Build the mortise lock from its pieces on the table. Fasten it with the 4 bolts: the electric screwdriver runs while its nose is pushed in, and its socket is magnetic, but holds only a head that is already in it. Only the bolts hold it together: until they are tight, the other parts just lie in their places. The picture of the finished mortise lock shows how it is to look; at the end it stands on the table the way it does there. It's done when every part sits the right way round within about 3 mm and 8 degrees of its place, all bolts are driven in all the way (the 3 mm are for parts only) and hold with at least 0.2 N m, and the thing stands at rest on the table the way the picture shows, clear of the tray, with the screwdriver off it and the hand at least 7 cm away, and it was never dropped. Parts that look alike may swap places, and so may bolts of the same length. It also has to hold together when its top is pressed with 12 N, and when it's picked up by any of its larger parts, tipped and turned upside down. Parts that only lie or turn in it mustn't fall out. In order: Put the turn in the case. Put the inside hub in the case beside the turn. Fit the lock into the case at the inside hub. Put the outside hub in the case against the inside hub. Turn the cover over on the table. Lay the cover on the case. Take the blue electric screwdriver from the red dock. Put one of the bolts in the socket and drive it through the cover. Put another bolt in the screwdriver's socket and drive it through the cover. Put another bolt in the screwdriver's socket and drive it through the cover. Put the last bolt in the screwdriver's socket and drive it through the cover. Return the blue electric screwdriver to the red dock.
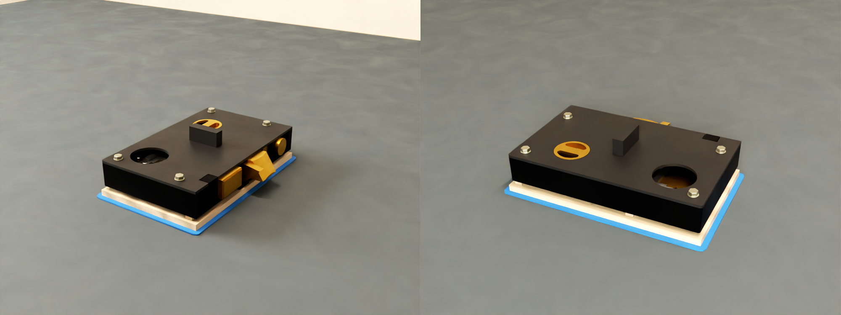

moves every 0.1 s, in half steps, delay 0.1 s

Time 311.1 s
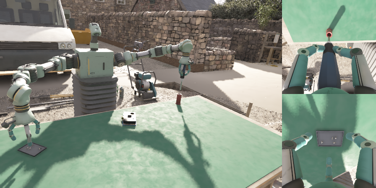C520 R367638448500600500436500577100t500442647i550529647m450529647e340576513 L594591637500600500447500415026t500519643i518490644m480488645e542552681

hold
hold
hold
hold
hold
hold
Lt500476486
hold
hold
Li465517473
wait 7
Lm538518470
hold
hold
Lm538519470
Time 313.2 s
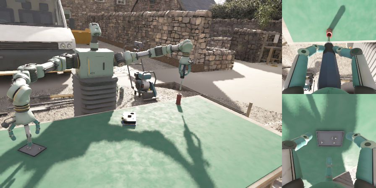C520 R367638448500600500436500577100t500442647i550529647m450529647e340576513 L594591637500600500447500415026t500519643i518489644m480488645e542552681

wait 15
R498498502t500504500i497498500m503498500
R503502504500504500500t500512500i490494500m510494500
R507508507500510500500i489494500m511494500
R521518512500524500500t500508500i490494498m510494498
R532528516500536498500t500508496i490494492m510494492
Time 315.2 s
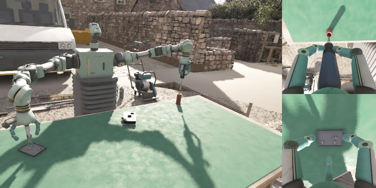C520 R368639449500600500440500580076t500454647i540523646m460523646e340577513 L594591637500600500447500415026t500519643i518489644m480488645e542552681

R541536521500544498500t500510491i490494489m510494489
R541538523500546500500t500511488i489494489m511494489
R534530520500538500500t500512490i490494493m510494493
R523520514500528500500t500509494i497498497m503498497
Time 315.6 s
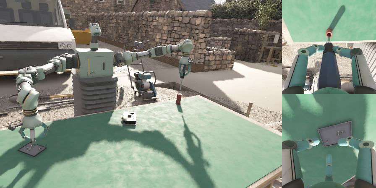C520 R376646452500600500463500593046t500467635i526515634m474515634e341581513 L594591637500600500447500415026t500519643i518489644m480488645e542552681

Ri497498499m503499499
R503502504t500503499i498499499m502499499
Rt500498503i496498498m504498498 Li465517472
Rt500498502i490494495m510494495
